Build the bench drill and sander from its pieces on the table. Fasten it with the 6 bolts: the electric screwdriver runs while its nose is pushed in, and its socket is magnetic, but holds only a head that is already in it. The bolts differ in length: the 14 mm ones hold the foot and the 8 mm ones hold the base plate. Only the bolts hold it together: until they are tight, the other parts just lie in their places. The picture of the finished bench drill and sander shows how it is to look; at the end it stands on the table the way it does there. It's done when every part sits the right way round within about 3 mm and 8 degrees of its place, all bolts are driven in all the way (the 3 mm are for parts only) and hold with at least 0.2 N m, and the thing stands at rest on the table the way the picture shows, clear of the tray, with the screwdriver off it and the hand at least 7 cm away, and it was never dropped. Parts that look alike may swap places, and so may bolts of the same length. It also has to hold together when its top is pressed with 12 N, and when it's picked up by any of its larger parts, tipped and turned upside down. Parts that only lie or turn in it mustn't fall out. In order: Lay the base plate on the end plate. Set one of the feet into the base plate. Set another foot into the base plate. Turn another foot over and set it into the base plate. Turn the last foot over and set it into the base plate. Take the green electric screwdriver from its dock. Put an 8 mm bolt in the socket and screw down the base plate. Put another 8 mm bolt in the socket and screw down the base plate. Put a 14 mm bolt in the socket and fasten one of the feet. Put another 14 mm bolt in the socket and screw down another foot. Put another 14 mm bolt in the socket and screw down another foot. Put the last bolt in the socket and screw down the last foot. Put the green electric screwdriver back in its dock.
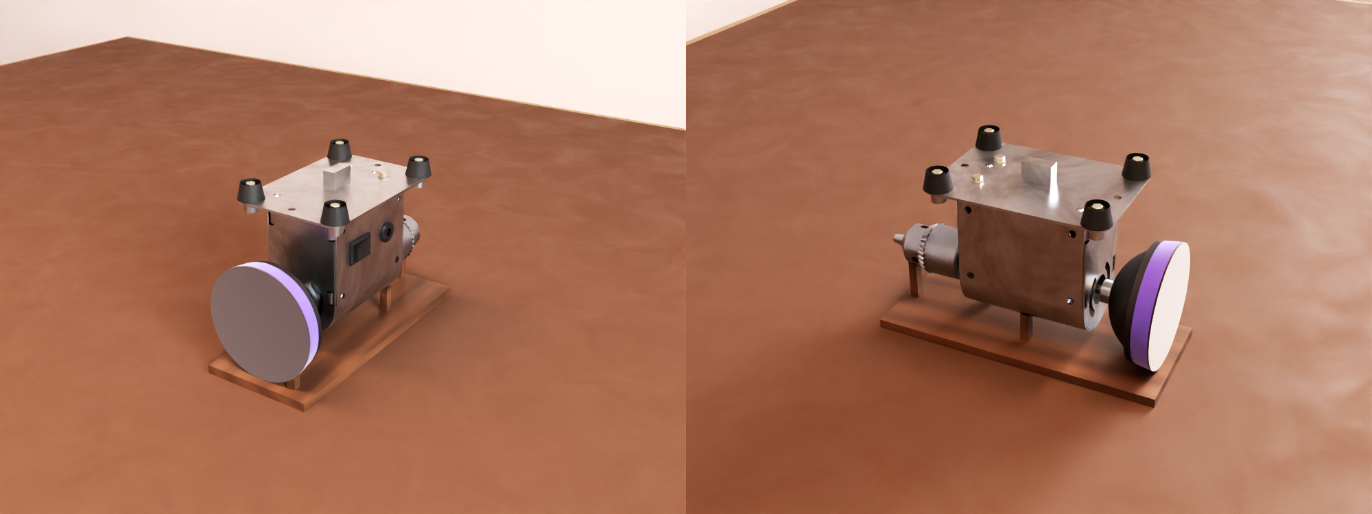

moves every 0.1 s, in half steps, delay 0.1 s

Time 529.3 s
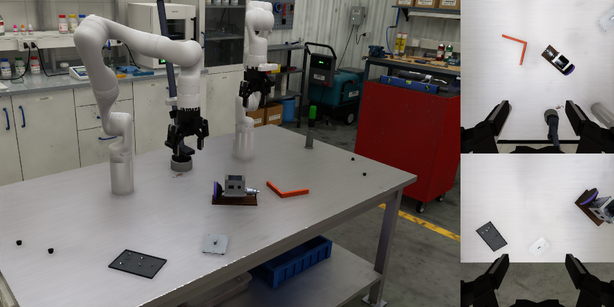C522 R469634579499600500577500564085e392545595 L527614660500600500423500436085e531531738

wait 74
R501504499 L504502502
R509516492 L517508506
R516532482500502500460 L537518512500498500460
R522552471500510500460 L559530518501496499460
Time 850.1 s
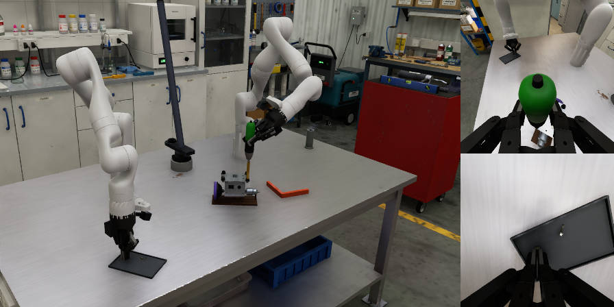C522 R424702530500600500571500430002e387565571 L520638626425555465457499590034e549544707

hold
hold
L501508501
hold
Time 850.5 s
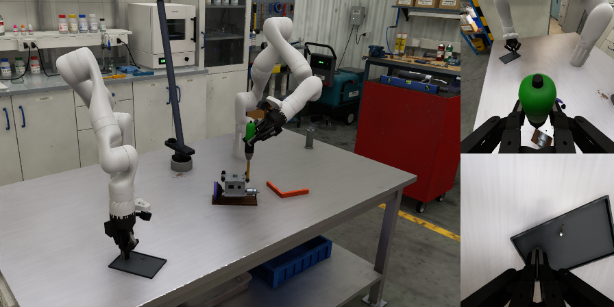C522 R424702530500600500571500430002e387565571 L520638626424555465457499591034e549544707

hold
L499506501
hold
L499508501
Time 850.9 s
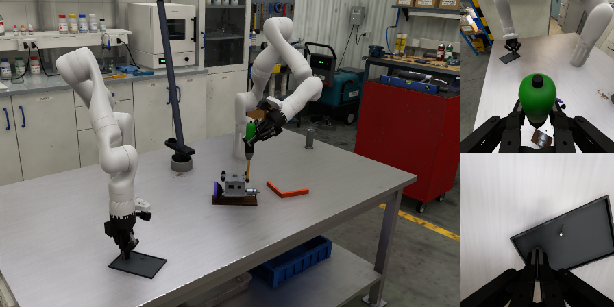C522 R424702530500600500571500430002e387565571 L520638626424555465457500590034e550544708

hold
L497506500
hold
hold
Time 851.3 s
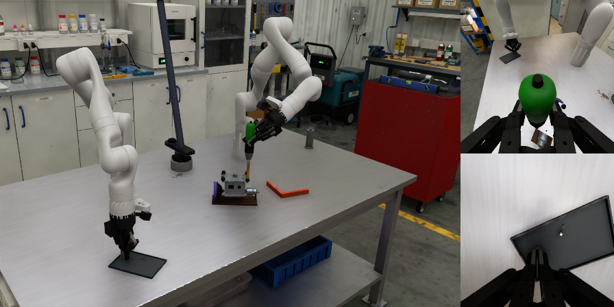C522 R424702530500600500571500430002e387565571 L520638626425555465457500590034e549544707

hold
hold
L500506500
hold
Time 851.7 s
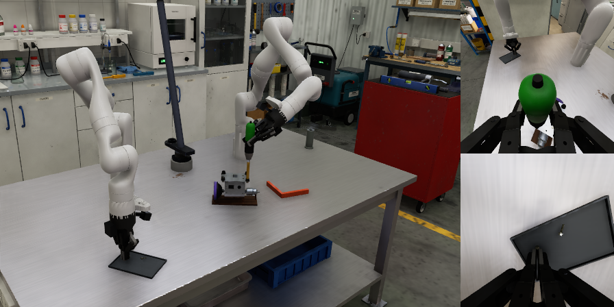C522 R424702530500600500571500430002e387565571 L520638626425556465457500590034e549544707

hold
hold
hold
hold
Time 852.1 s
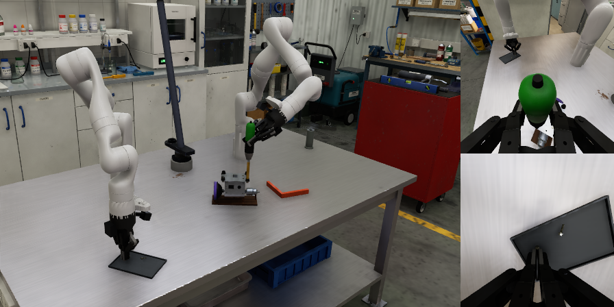C522 R424702530500600500571500430002e387565571 L520638626425556465457499590034e549544707

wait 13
R500500500 L499504501
R501484501 L499490501
R503464500 L499472499
R510438504507498496500 L489448491
